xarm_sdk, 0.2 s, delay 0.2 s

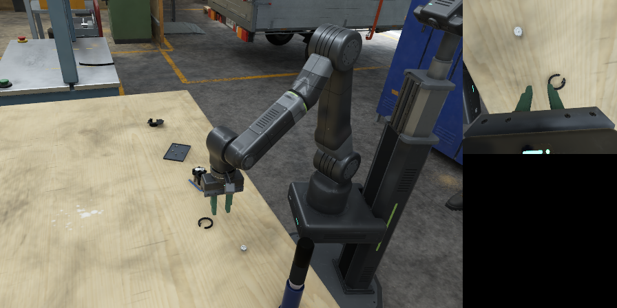R 460 196 815, 0 -1 -100, 97 25 -1, 30. Base. Camera 513 942 1488, -8 -84 -54, -100 5 6
arm.set_servo_cartesian([459.9, 196.2, 815.2, -179.6, 0.3, 104.3])
arm.set_gripper_position(236)
base.move(0.0, 0.0, 0.0)

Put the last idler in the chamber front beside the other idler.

arm.set_servo_cartesian([441.0, 269.8, 806.0, -180.0, -0.1, 104.8])
